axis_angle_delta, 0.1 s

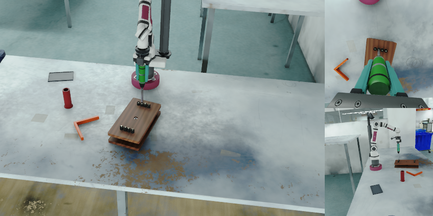R 322 28 239, 1 0 -100, 17 99 0, 34. Camera 1758 244 1191, -79 -6 -62, -11 99 4

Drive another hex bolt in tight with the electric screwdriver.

position: 0.2 0.0 0.2; rotation: -0.44 0.88 -0.20 0.2; gripper: 0.0
